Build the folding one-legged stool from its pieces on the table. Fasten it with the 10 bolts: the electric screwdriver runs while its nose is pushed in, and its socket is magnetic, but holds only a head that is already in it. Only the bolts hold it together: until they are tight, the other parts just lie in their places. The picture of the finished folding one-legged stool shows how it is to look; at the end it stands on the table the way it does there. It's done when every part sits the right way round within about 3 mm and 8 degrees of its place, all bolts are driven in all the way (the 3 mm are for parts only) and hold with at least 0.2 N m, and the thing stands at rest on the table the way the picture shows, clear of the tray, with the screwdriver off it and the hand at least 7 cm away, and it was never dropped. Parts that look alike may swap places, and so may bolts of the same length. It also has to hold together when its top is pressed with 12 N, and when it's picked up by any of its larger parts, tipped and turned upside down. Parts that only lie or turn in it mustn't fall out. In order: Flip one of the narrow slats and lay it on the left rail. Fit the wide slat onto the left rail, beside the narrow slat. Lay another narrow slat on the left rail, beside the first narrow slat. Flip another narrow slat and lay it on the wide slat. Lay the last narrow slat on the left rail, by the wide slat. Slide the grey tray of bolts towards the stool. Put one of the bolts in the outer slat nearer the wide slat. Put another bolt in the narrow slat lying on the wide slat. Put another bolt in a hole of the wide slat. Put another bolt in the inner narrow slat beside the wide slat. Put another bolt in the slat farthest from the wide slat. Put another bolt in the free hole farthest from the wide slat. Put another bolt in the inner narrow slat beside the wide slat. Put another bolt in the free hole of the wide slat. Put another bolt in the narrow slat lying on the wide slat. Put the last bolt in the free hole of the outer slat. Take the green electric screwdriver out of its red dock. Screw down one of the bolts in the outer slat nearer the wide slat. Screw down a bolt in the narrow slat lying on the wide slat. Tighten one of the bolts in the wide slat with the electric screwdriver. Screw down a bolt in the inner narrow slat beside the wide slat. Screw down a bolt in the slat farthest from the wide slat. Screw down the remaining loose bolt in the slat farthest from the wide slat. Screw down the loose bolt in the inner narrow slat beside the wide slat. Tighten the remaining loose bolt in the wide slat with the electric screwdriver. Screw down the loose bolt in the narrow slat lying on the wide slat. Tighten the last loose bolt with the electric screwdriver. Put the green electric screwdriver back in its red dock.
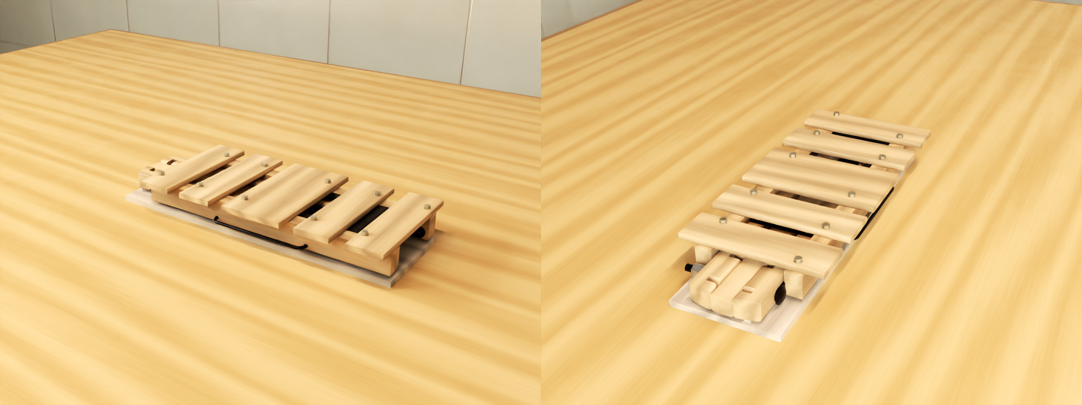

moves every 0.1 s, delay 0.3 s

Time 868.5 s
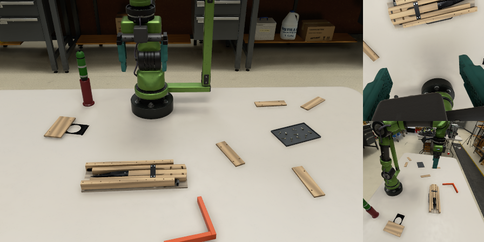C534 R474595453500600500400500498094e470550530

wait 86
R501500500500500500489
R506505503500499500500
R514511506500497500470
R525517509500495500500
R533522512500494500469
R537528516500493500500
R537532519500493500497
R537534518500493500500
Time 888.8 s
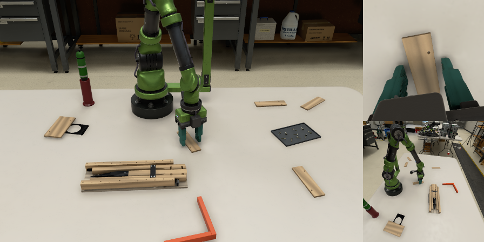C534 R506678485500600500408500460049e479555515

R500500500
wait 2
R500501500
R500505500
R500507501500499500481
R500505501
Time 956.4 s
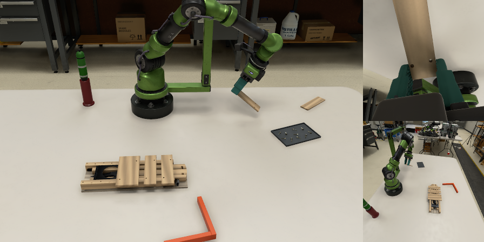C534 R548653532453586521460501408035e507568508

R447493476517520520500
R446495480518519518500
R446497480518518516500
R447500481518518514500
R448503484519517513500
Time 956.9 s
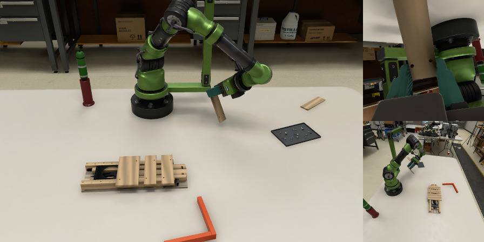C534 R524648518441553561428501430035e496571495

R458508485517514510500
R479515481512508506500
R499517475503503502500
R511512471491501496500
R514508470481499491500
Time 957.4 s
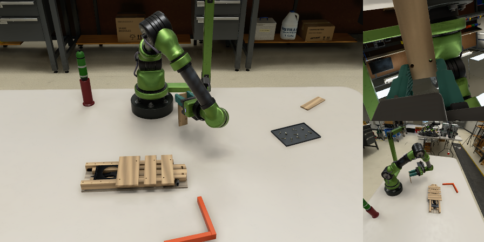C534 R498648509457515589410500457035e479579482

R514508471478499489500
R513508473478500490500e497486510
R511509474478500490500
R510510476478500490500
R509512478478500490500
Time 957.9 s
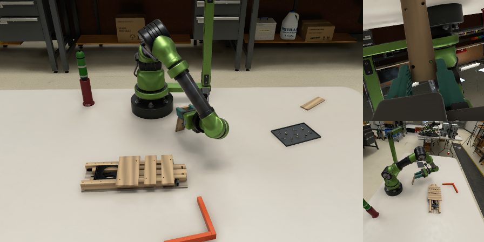C534 R501654495461532587409500459036e480582481

R509514481478500490500
R508515482478500490500
R508515484478500490500
R507516487478500490500
R507518489479500491500
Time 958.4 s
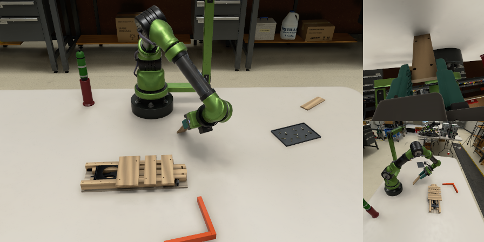C534 R507659483471569566409500459036e477574486

R506519491479500491500
R504520493480500491500
R502519494483500492500
R501518495485500493500
R501517496485500493500
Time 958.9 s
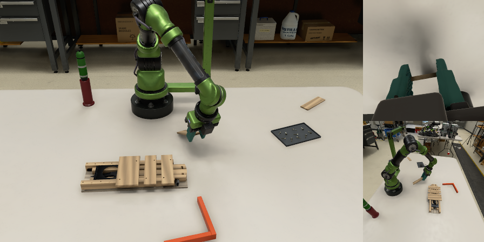C534 R511668476484592535409500459035e474566495

R500515497487500494500
R500512498489500495500
R501509499492500496500
R501505499
R500502499498500499500
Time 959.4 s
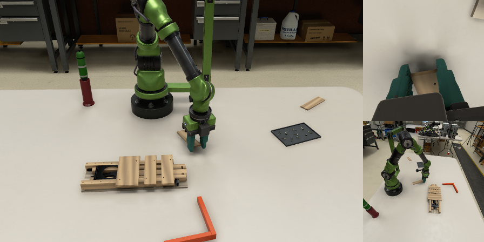C534 R511677473496600508409500460035e473561501

R500501499499500499504
hold
hold
R500500500
hold
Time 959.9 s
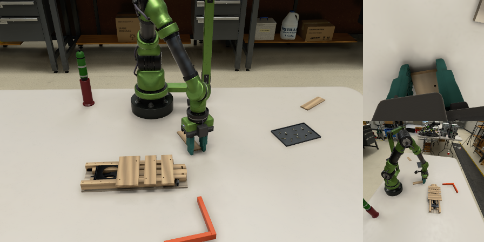C534 R511680473500600500408500460035e474561502

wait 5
R500500500500500501515
hold
hold
hold
hold
R497497506
R493494515
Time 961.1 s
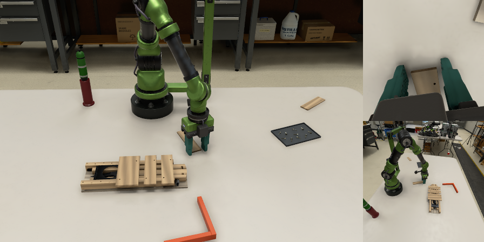C534 R511680473500600500409500460050e474561502

R490494523e493490517
R489498529
R489500526
R491501520
R494501512
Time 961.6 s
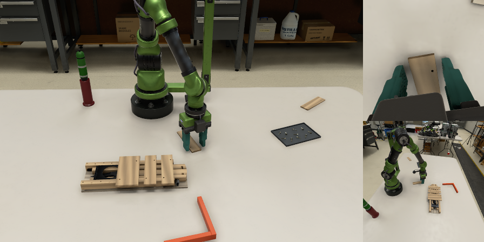C534 R509678479500600500409500460050e473558507

hold
hold
hold
hold
hold
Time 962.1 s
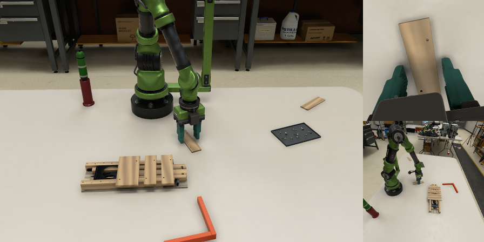C534 R505678488500600500409500459050e472555512

R500502500
R500505501
R501506501500499500480
R501504501
hold
hold
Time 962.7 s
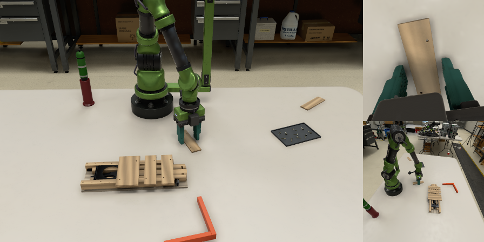C534 R505680488500600500409500459050e472555511

hold
hold
R499501499500500500493
R499501500500500500504
hold
hold
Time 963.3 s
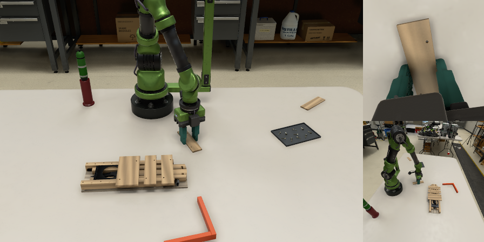C534 R505680488500600500409500459035e473556510

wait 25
R500500500
R500494499
R500484497
R497472493500501500500
R492464489500502500500
R483467480500503500500
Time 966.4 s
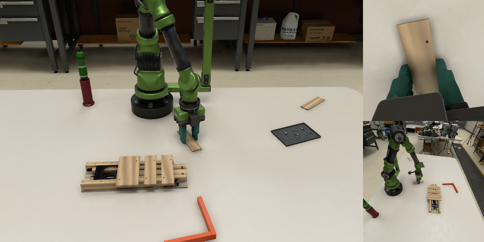C534 R505678488500600500409500459035e472555511

R474475468500505500500
R466482463500507500500
R460486463500507500500
R456489466500507500500
R454491469500508501500
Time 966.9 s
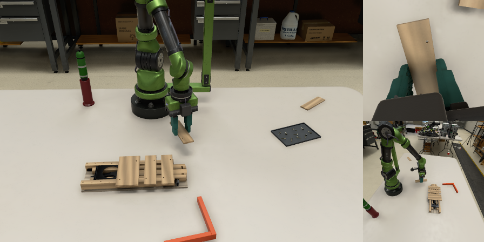C534 R497663477500600500407500464035e468551524

R453494473500508501500
R452497475500508501500
R452499476499509500500
R452500476499509500500e478509487
R457503476500508501500
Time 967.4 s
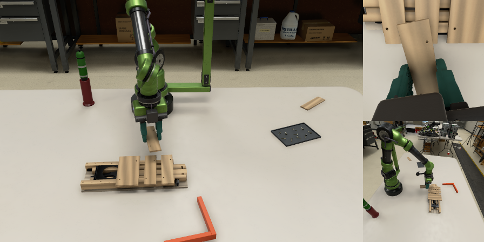C534 R473658460500600500402500478035e461552521

R463506477500506501500
R473506481500504500500
R481504487499503500500
R490503493499502501500
R496502497
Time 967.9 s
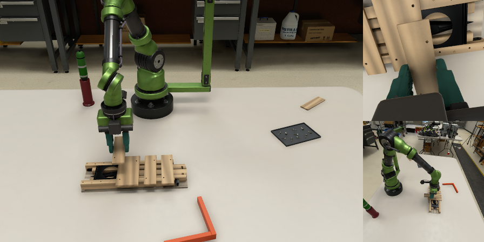C534 R450660448500600500400500492035e451557513

hold
R500500500
hold
hold
hold
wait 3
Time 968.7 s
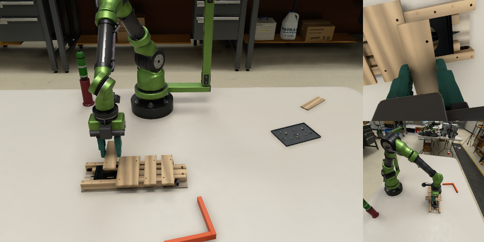C534 R447661445500600500400499494035e448559510

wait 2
R497505496
R494512490
R492516486
R491516486500501500500
R492514490
R496512494
R499510497
R499509500
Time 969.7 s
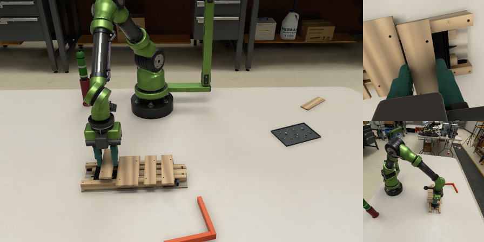C534 R443667441500600500400500495035e445564504

R499506501
R500503502
R500501501
R500502500
hold
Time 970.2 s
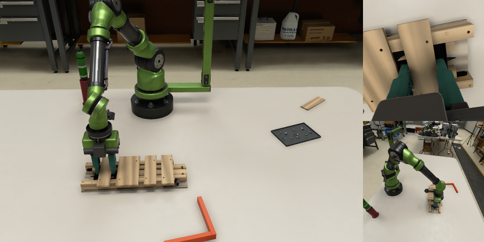C534 R442672439500600500400500495035e443567501

R501501500
R501501500
hold
hold
R500501501
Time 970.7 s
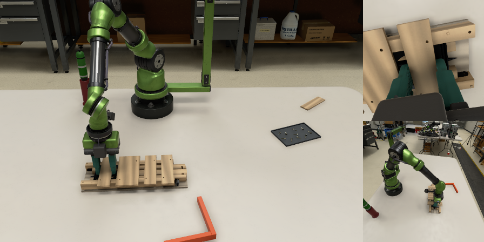C534 R442672439500600500400500495035e443567501

R500501500
hold
hold
R501501499
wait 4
R501501500500500500514
R501501500500500500506
hold
hold
R502500500
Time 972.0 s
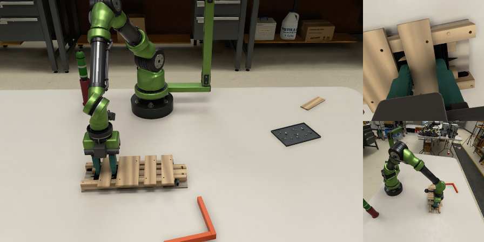C534 R443672439500600500400500495035e444567500

hold
hold
hold
hold
hold
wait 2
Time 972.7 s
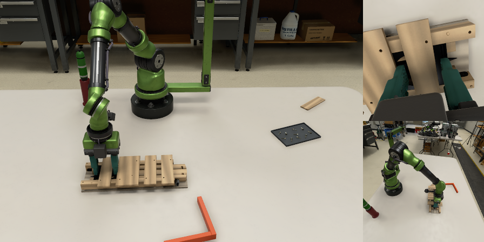C534 R443672439499600500400499495041e444567500

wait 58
R500497500
R500487500
R503477500499499500504
R513471502499495500500
R526472505499490499511
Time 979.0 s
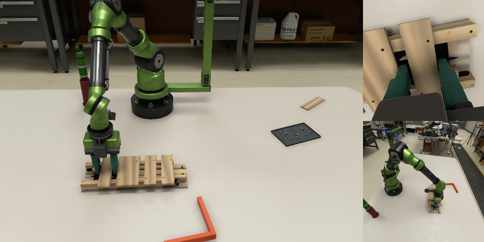C534 R443671439500600500400500495041e444567501

R541478507498485499500
R550485508497482499519
R555487507497481499500
R555488507497481499505
R555489507497480499500e512495506
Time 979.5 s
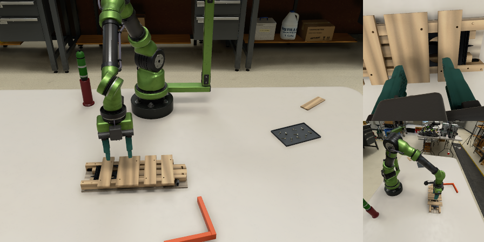C534 R456658441501600497402500478058e450560508

R555491507497480498504
R556493510498480498500
R557494513498481498500
R558495516497480497500
R558496517497480497500
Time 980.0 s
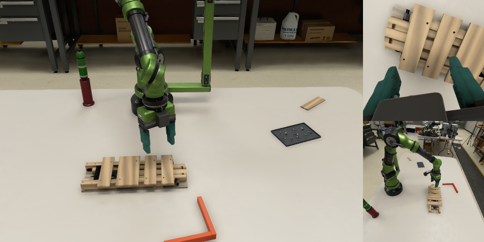C534 R485652445505600492417500445069e458556512

R555495518498480497500
R553493519499480497504
R553493520499481497500
R554495520498481497500e510505489
R554495523498481496500
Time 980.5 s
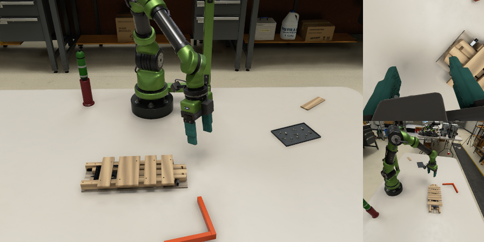C534 R515650454512599491442499418069e465555512

R554496525499482496500
R552498527499482497497
R550500529500482497500
R548502529500482496500
R547503530500483496500
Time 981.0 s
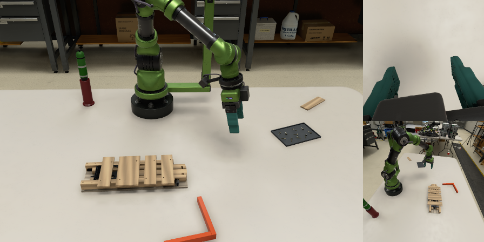C534 R544647466520598494473500404073e471558507

R545503533500483497500
R544503536500484497500
R542504536500484497500
R541505537500485497500
R539505538501485497500
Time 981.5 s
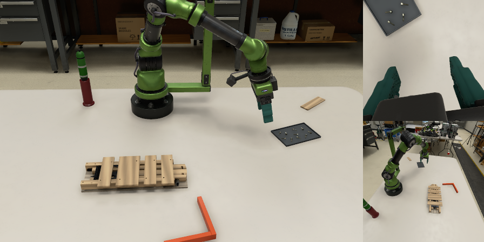C534 R569648482526597501506500400070e483563500

R538504540501485497500e528517496
R539503541501486497500
R540502543501486497500
R539503544501486497500
R538504545501487497500
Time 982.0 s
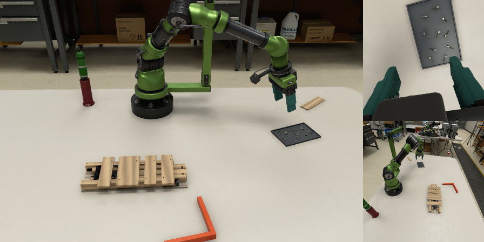C534 R591650503529595510533500406070e499571497

R536505545501487497500
R533506544501487498500
R531505539501488498500
R528504532501490498500
R520503524501493498500
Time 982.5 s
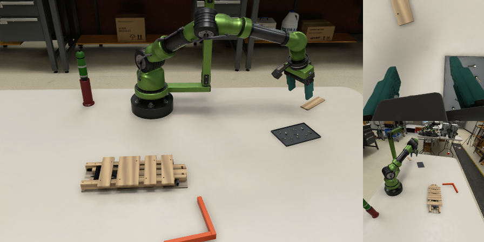C534 R611653527529594519555500417070e517581502

R512502516501496499500
R507501508501498499500
hold
R501500500
R500500500500500500500
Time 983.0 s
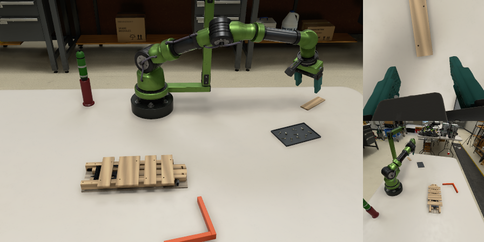C534 R622654540528593525566500425070e530590511

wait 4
R501501500500500500495
R503509502
R505519504501501499485
R507529506501502499500
R509535507501503499494
R508533508501503498500
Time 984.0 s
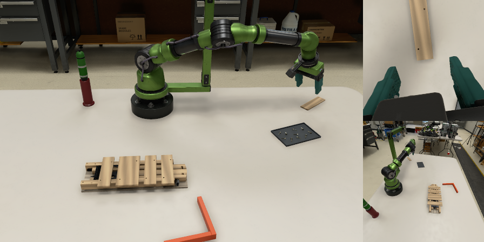C534 R623657541528593525567500426063e531591511

R506527507
R503520505e505513499
R502516502
R501513501
R500512501
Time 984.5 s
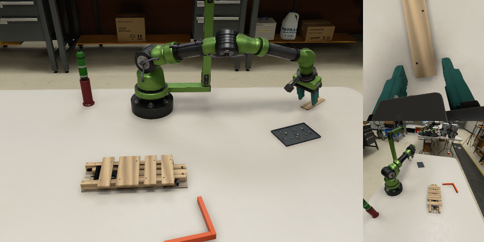C534 R627673544531592526564500423050e536599512

R499508501
R500503500
hold
R500500500500501500479
hold
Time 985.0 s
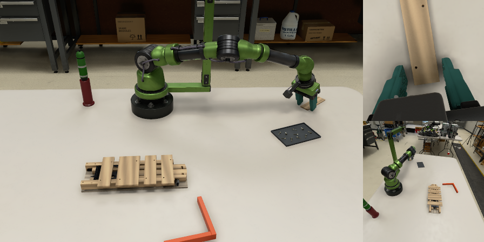C534 R627679545531591526564500423050e537604512

hold
hold
hold
hold
R499500499500500500493
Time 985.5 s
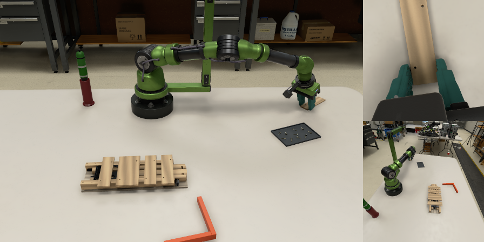C534 R627679545532591525563500422035e537603512

R493499495500500500504
R486498489
R479499485
R475500484
R472500483
R471499483
R472499483
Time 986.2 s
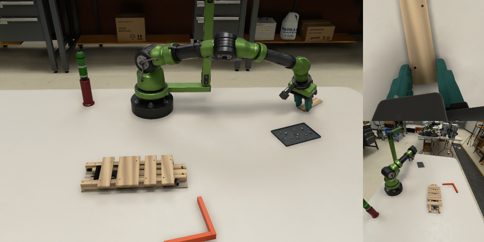C534 R622678541532591525563499422035e533600507

R473500483
R472501483
R472501484
R477500487
R484500490500499500515
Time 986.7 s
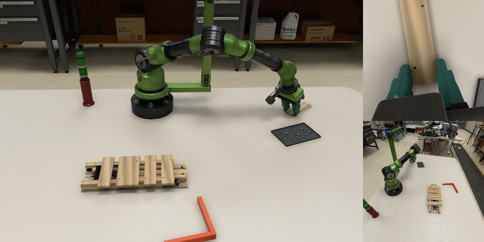C534 R607678532532591525563499422035e522591497

R491499494
hold
hold
hold
hold
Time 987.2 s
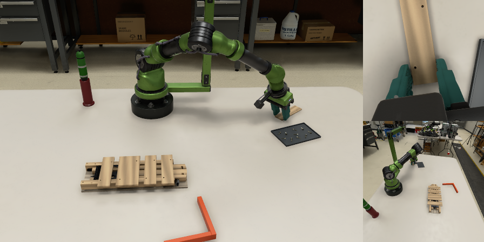C534 R596678526532591525564499423043e513587492

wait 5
R500498500e498502497
R500489500
R500480501498500503500
R505474504493500509500
R509474508488500515504
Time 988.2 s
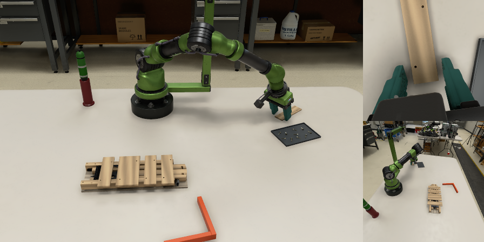C534 R596677526532591525564499423050e513588492

R510478509486500518500
R508483508486500516500
R507489506489500512500
R505493504493501508504e516509517
R503497502497501504497
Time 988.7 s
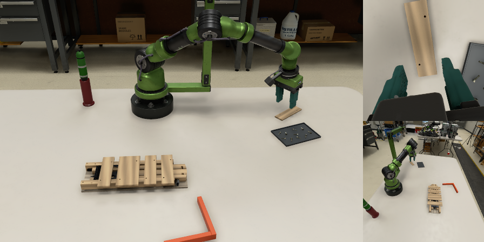C534 R600665529511599509564500423050e521582504

R501499501499500502500
hold
hold
hold
hold
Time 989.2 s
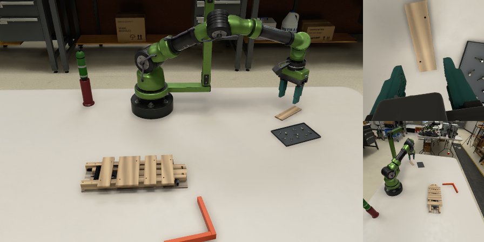C534 R602662530500600500563500423054e528585513

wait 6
R500501500
R502507501e503506498
R504516503e507514496
R506524504e510520495
R506528505
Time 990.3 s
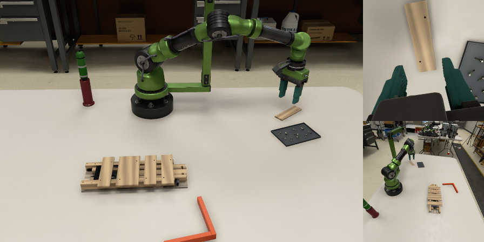C534 R602663530500600500563500423051e528585513

R505525505500501500500
R503519503
R502515500e504511497
R501514500
R501509500
